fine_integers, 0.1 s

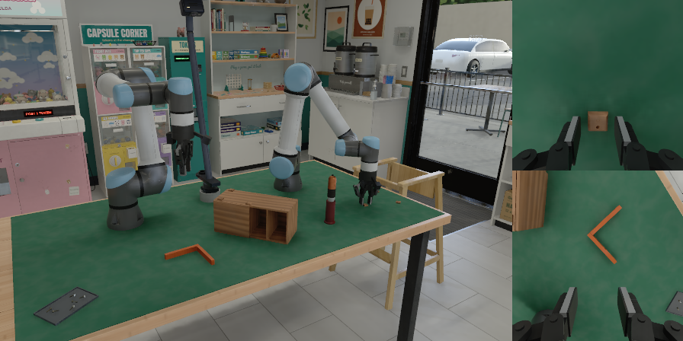R 429 -277 331, 1 0 -100, 77 -64 1, 40. L 442 596 30, 1 0 -100, -26 -97 0, 34. Camera 1676 -737 758, -81 48 -32, 51 86 0
42950,-27728,33074,28435,13294,105,4041,44215,59590,3011,31134,-4082,126,3409

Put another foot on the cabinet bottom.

42954,-27726,33078,28435,13293,105,4041,44263,59505,2611,31130,-4080,119,3410
